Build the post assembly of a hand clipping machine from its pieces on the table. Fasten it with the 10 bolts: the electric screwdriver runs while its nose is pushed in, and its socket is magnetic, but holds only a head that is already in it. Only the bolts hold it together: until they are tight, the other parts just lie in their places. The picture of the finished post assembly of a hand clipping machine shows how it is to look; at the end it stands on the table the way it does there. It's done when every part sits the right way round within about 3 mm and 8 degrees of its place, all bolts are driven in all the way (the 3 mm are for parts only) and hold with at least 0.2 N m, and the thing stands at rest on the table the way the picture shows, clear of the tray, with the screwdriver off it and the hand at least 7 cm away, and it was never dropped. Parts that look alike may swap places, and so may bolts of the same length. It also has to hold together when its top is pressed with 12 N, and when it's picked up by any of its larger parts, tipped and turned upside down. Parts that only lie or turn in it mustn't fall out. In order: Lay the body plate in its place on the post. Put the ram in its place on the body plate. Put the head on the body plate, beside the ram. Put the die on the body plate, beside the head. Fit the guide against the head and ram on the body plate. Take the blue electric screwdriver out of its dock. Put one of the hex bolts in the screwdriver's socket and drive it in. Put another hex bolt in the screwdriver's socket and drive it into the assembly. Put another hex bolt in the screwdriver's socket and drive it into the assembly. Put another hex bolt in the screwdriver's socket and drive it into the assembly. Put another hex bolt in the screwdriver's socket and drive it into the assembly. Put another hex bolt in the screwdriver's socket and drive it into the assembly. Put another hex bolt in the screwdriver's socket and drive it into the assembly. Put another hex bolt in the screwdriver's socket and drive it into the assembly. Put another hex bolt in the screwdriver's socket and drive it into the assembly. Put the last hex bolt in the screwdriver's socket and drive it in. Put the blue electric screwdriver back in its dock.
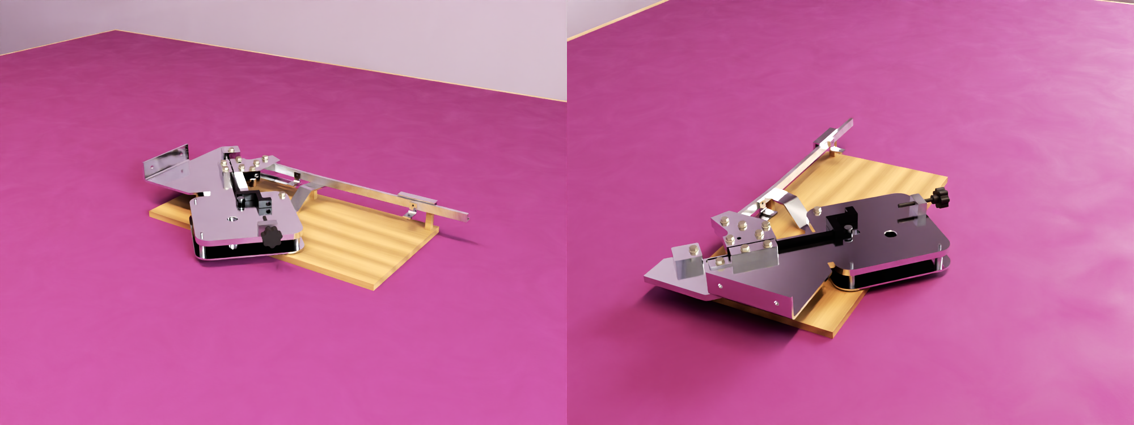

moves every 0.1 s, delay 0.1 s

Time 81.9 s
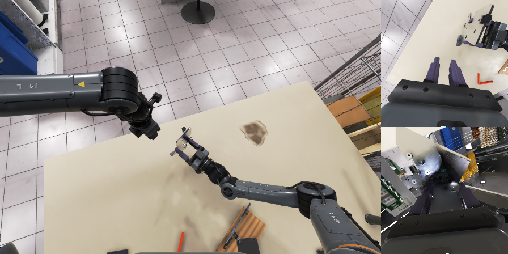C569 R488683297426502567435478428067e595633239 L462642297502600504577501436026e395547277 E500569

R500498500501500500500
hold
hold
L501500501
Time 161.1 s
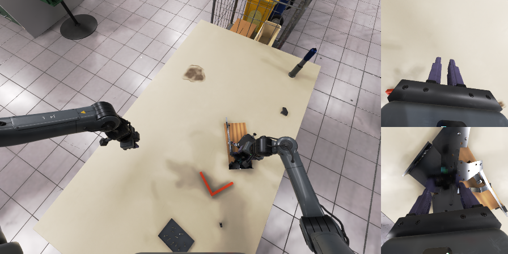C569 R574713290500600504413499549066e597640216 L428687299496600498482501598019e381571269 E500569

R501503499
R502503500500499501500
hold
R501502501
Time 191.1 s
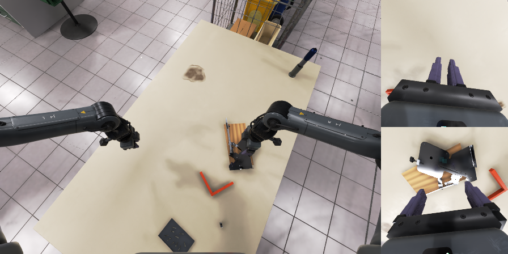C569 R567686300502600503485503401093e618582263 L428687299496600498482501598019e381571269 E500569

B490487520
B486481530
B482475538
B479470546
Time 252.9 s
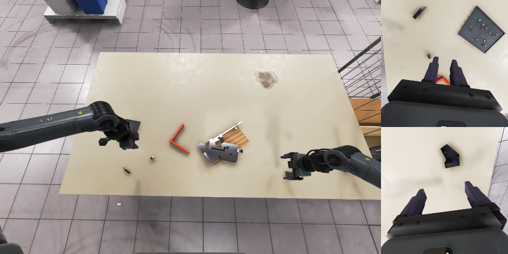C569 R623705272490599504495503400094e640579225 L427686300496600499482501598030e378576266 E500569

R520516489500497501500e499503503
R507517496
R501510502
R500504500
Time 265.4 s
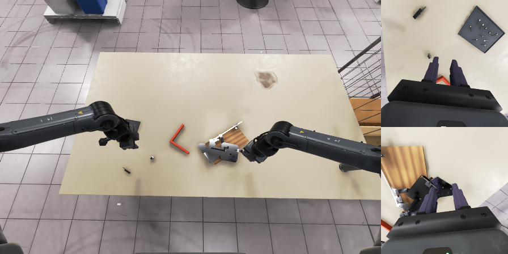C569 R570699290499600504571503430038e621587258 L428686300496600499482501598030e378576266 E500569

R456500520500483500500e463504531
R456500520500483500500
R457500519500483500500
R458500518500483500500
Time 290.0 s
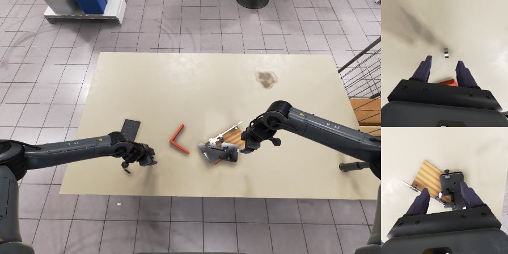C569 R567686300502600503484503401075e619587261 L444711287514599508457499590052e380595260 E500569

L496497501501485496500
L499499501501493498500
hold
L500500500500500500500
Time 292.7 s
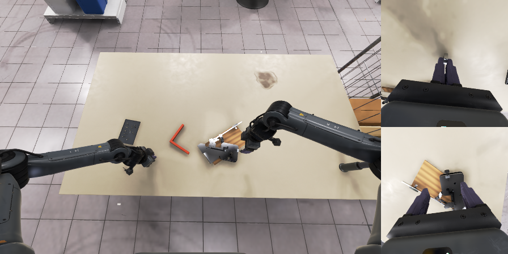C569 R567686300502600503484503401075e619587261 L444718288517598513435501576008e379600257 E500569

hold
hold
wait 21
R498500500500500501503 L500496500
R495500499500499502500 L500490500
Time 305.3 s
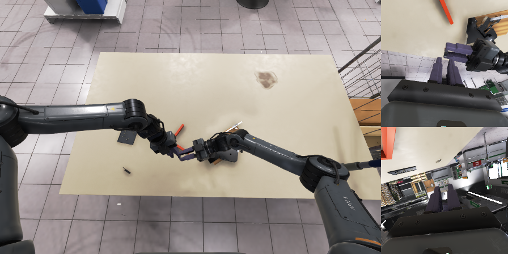C569 R487689284408531478520492402018e596621257 L481672286535591478592472527016e395572278 E500569

L500499501
hold
L500500500
hold
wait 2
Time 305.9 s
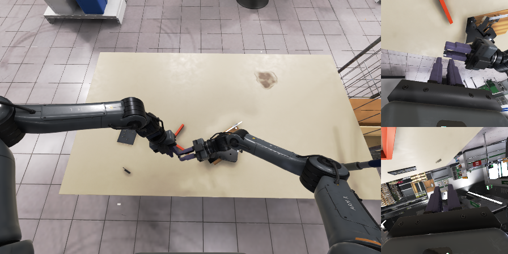C569 R487689284408531478520492402018e596621257 L480671286535591477592472527016e395571278 E500569

hold
R501500501500500499500 L499500500
R504502503500501494500 L495501502499497502500
R509504506501502488500e508488507 L490503504498492505500
R516508512501502480500 L481507507498484508500
R522513517501503473500 L473510510497478511500e491499495
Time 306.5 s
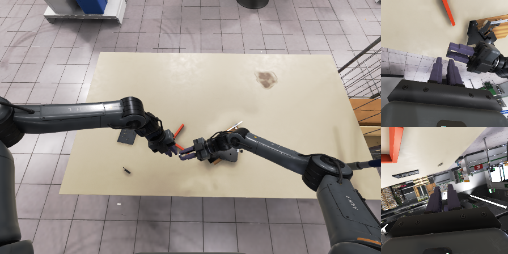C569 R490690286412543480517490402018e598616260 L477672287532592479591477535016e393572277 E500569

R524514517501505470500 L466512511496474513500
R526513517501506470500 L463512512497472514500
R528513517502506470500 L463512511498471514500
R529512518503506469500 L464511511499470513500
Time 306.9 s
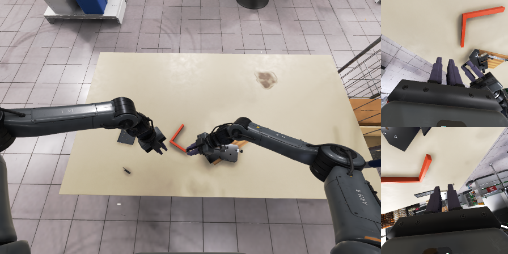C569 R500694293434574486506486401018e598610265 L463677291522596484575493566016e389572275 E500569

R528511518504507469500 L463510511500469512500
R528512516504508470500 L463510512500470512500e490501493
R529513515505508470500e469490520 L464512511501470511500
R529514515506508472500 L466512511503469510500
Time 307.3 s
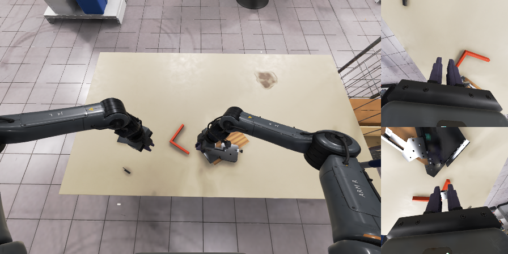C569 R512697300472596496490493401018e591604273 L446681296510599490538505592016e384572271 E500569

R519519511505505481500 L467511510503471509500
R509526503502503489500 L469510508503474508500
R502523500 L478507505503480506500
R499515501 L487504504502488504500
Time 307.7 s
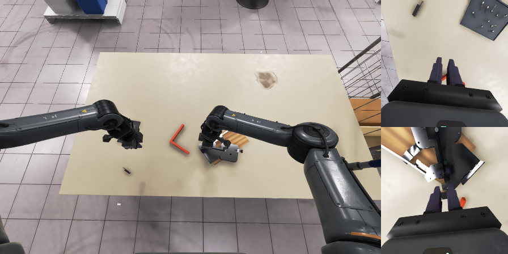C569 R521705304502600503481504402018e579604277 L431686299499600496494504600016e380575268 E500569

R499507501 L494501503501494502500
hold
hold
hold
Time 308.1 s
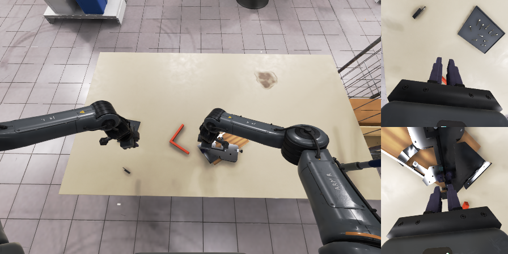C569 R520710305503600504480504402018e576606276 L428687300495600498482501598016e379576267 E500569

hold
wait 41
R499502500
R498505501
R497506501
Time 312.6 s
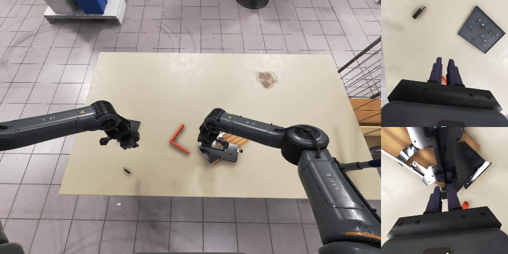C569 R520710305503600504480504402018e576606276 L428687300495600498482501598016e380576267 E500569

R498505500
R499504500
R501503500
hold
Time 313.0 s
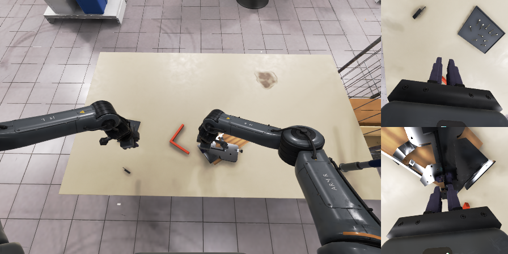C569 R519712305502600504480504402018e575607276 L428687300495600498482501598016e380576267 E500569

R501501500
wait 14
R501502499
R502502499500499500500
R503501498
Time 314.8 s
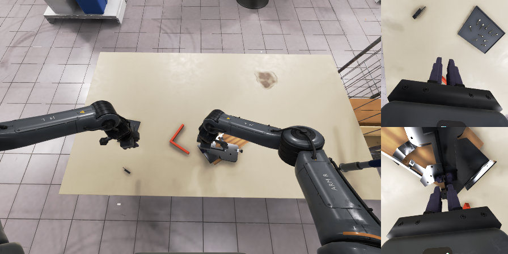C569 R519712305502600504480504402018e575608276 L428687300495600498482501598016e380576267 E500569

R504501497
R502501497
R500501498
R499501498
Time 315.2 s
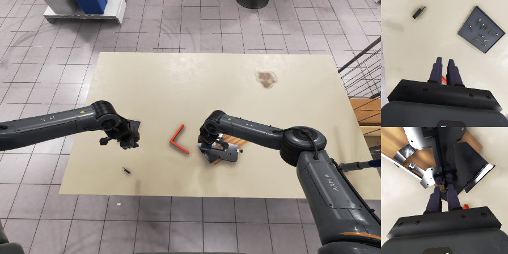C569 R520713304502600504481504402018e576608276 L428687300495600498482501598016e380576267 E500569

R498501499
R498501500
R498501501
R499501502
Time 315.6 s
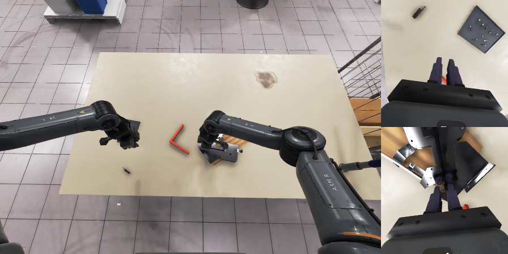C569 R520713304503600504481504402018e575608276 L428687300495600498482501598016e379576267 E500569

R501500502
R501500501
R502500500
R501500499
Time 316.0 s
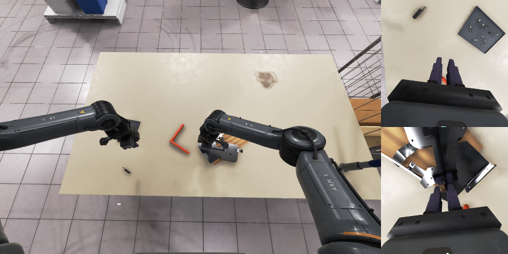C569 R520713305502600504481504402018e576608276 L428687300495600498482501598016e380576267 E500569

R500501499
R499501499
R498501500
R497501500
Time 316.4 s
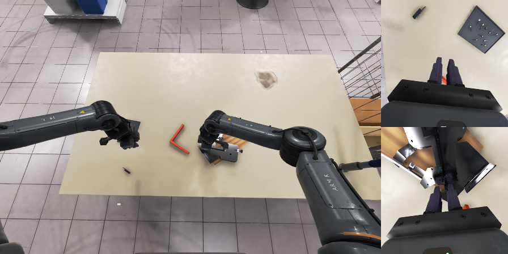C569 R520713304502600504481504402018e576608276 L428687300495600498482501598016e379576267 E500569

R498501501
hold
R499501500
hold
L500500500
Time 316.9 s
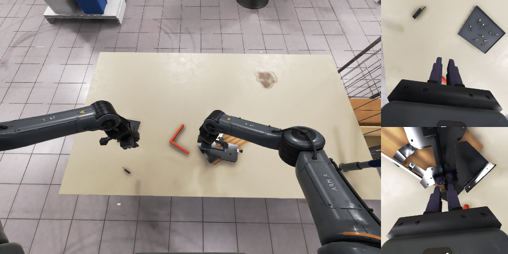C569 R520713305503600504481504402018e575608276 L428687300495600498482501598016e380576267 E500569

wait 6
R500501500500500500490
hold
R499501500500500500514
R499501500500500500507
hold
hold
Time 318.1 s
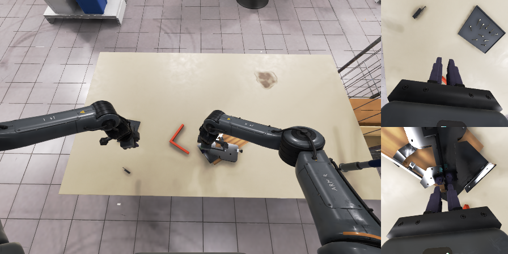C569 R520713305503600504481504402021e575608276 L428687300495600498482501598016e380576267 E500569

R500500499
R500496500
R501492501500500500530
R500484502
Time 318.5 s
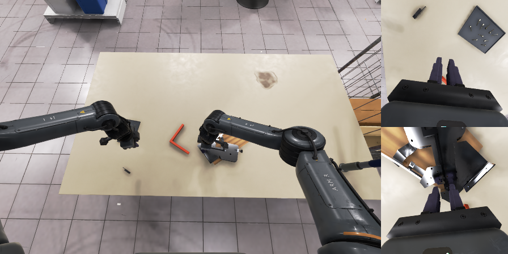C569 R520712305503600504481504402025e575608276 L428687300495600498482501598016e380576267 E500569

R500477502e507487506
R500478502
R501485500
R500492499
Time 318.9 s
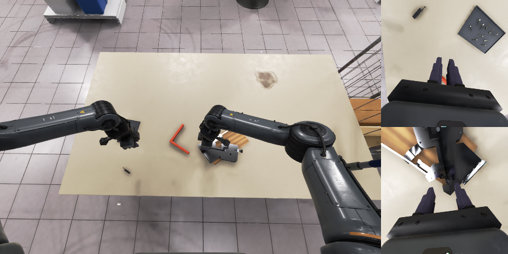C569 R520703305503600504481504402054e578603278 L428687300495600498482501598016e379575267 E500569

hold
hold
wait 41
B499500501
B490500509
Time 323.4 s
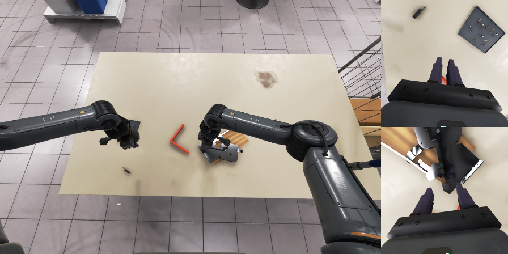C569 R520702305503600504481504402055e579602278 L428687300495600498482501598016e380575267 E500569

B476501522
B465501532
B462501534
B471500526
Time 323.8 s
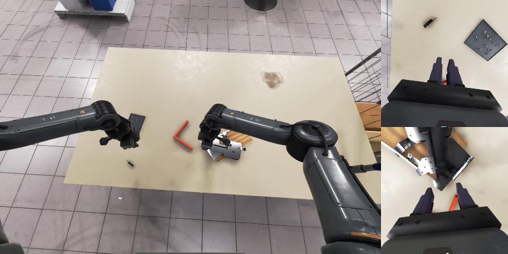C569 R520702305502600504481504402055e579602278 L428687300495600498482501598016e380575267 E500569

B487500512
hold
hold
hold
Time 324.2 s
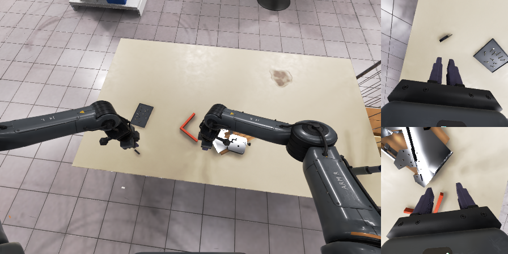C569 R520702305503600504481504402055e579602278 L428687300496600498482501598016e379575267 E500569

hold
hold
hold
hold
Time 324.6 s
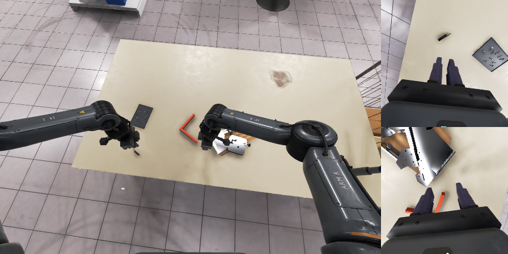C569 R520702305503600504481504402055e579602278 L428687300495600498482501598016e380575267 E500569

hold
hold
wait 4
R503499500 L500501500500500500503
R507498499 L500503500500499500500
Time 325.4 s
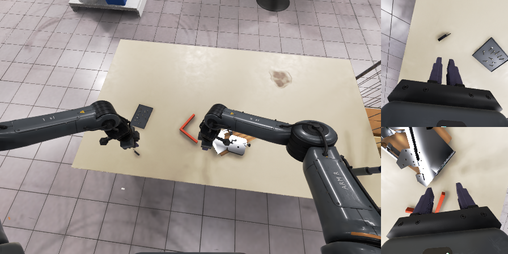C569 R520702305503600504481504402055e579602278 L428687300495600498482501598016e380575267 E500569

R516495499 L499507499500498499513
R526491498 L498511499501497498500
R534488497500499500500 L497516499501496497529
R539487497 L496522499501495497500
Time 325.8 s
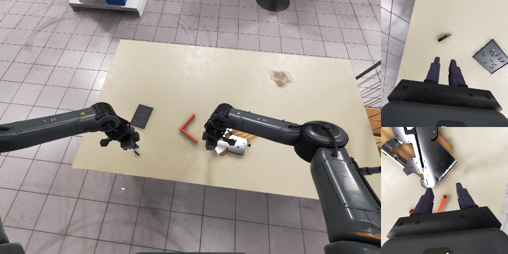C569 R527700305503600504481504402055e586601277 L427690300497600498479501598029e379577266 E500569

R540486497 L496525499502494496521
R540486495499499500500 L498526499502493496500
R540486494 L497526499502493496520
R541485494e534482484 L498525500501493496500
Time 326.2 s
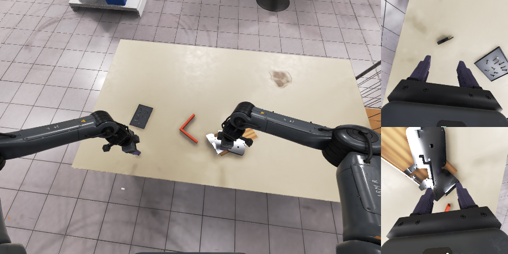C569 R544694303503600504483504402055e601595271 L426700299502600500471500596064e378583263 E500569

R540485494500499500500 L497522499501494496512
R538487495 L498517500501496497500e500508497
R530491497 L497513499501497498503
R519494499 L499509500501498498500
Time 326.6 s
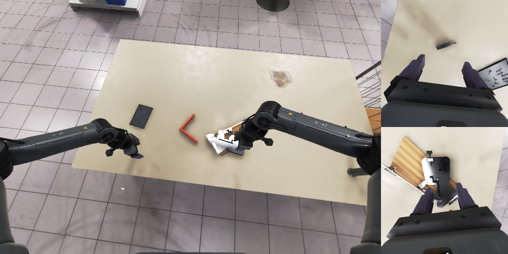C569 R562687300502600504484504401055e615588263 L424710299507600502463501593090e378589261 E500569

R509496501 L498505500
R503499501 L499501500500499500500
hold
hold
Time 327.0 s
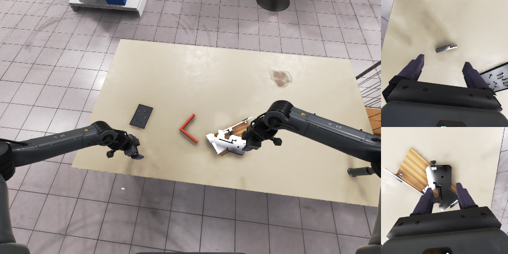C569 R567685300502600504484504401055e619586261 L424712298509600503460501592093e378590261 E500569

hold
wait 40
L499500500500501500494
L499500500500506500500
L498500499499513499478
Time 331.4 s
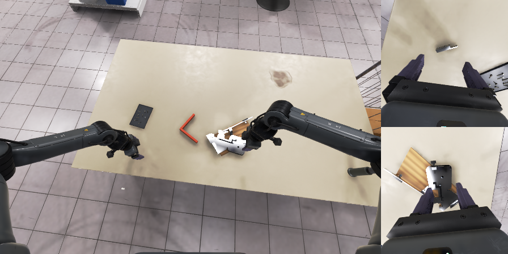C569 R567685300503600504484504401055e619586261 L424712298509600503461501592093e378590261 E500569

L495499498498523499500
L492498497498532498471
L493498497499536497500
L493499496499537496483
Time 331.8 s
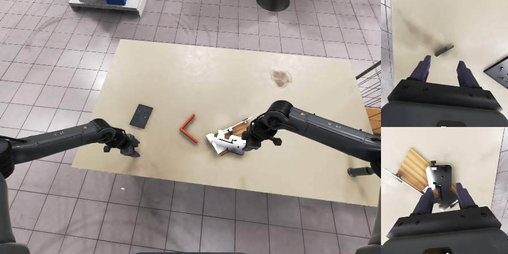C569 R567685300503600504484504401055e619586261 L422712298511599497493504600057e379588262 E500569

L493499497499537494500
L493499498499536494492e504501503
L494499498499528495500
L497500497500519496500
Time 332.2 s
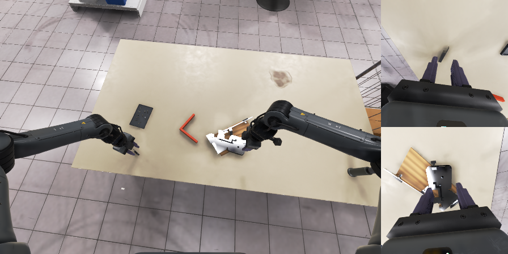C569 R567685300503600504484504401055e619586261 L419711298515598489547503588034e381587265 E500569

L499499499500510498500
hold
L500500500500500500500
hold
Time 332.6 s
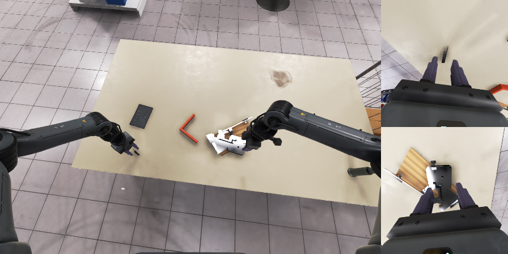C569 R567685300503600504484504401055e619586261 L419711297516598485562501578034e382587266 E500569

hold
hold
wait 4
L500501500500500500493
L500506499500499500500
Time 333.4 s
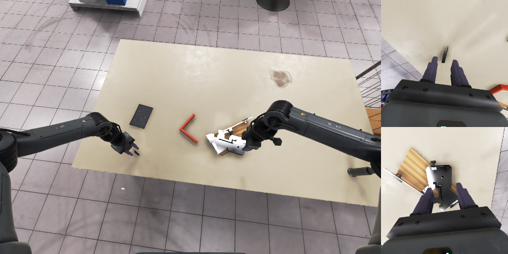C569 R567685300503600504484504401055e619586261 L419711297516598486562501578034e381587266 E500569

L501512498
L502514497500499500504
L503513498500499500504
L502511499500499500490
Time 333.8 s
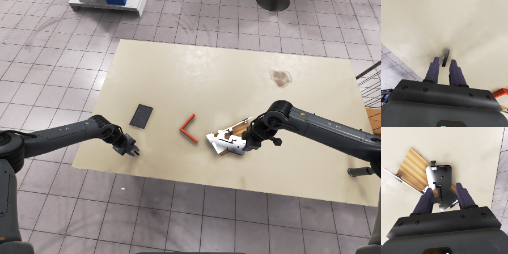C569 R567685300503600504484504401055e619586261 L419716296516598486561501579027e383590266 E500569

L501508500500500500493
hold
hold
L500500500501500500493
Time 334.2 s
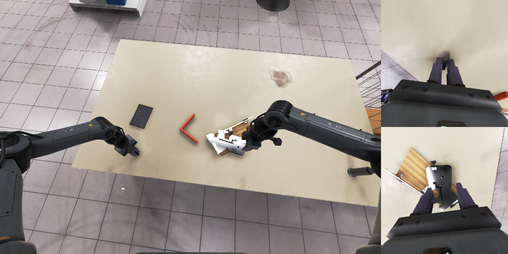C569 R567685300503600504484504401055e619586261 L420719296517598485561501579017e385592266 E500569

L500500500
L500500500500500500493
hold
L501500500500500500494
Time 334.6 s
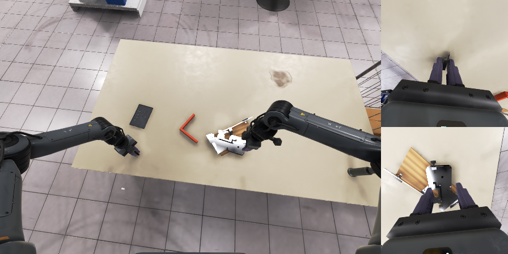C569 R567685300503600504484504401055e619586261 L420719296517598486561501579010e384592266 E500569

L500500500500500500497
hold
L500500500500500500495
L500500500500500500497
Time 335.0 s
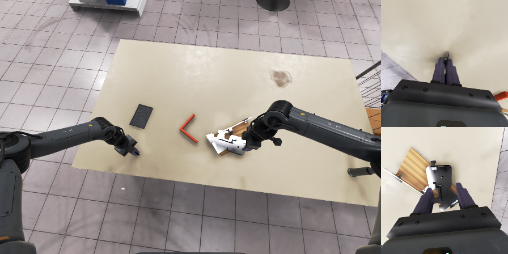C569 R567685300503600504484504401055e619586261 L420719296516598486561501579008e384592266 E500569

hold
hold
L500500500500500500504
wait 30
L500498500
R497500499500500501500 L501493500
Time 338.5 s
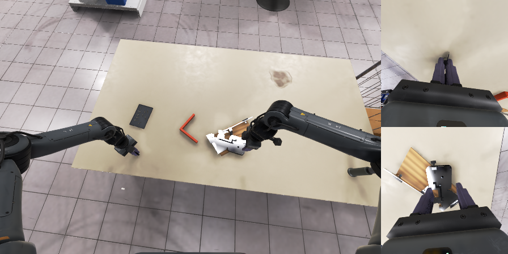C569 R567685300503600504484504401055e619586261 L420719296517598486561501579008e384592266 E500569

R493500498501500503500 L502485499500499500500
R488500497501499505500 L503474498500497500500
R483500497502499507503 L508469498499494499500
R477500497503500510500 L520474499498484497500
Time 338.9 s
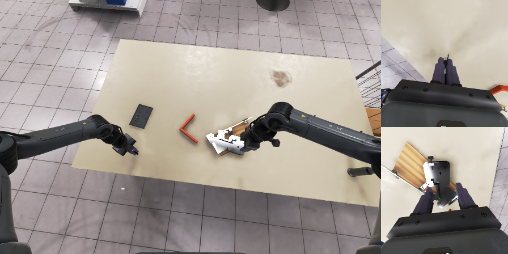C569 R563685299497600505484504401055e620587260 L421711296517598487558501581008e381588264 E500569

R473500496503500511500 L531483500498476496500
R470499495504499512500 L535491499497473495500
R468499495505499513495 L535494501496472494500e497507494
R468499496505499514500 L536495500495471493500
